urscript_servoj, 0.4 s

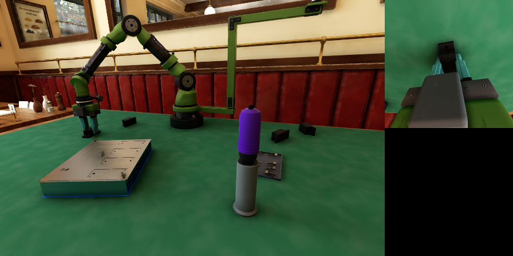R joints 47 38 -6 98 -8 51 -87, 278 -348 21, 0 0 -100, 30 -95 0, 33. Camera 831 410 283, -86 -40 -31, -40 91 -4
servoj([0.8142, 0.6629, -0.1081, 1.7177, -0.1374, 0.8910, -1.5108])
rq_move(165)

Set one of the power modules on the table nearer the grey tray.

servoj([0.7810, 0.6034, -0.1217, 1.7354, -0.1523, 0.9403, -1.4708])
rq_move(253)
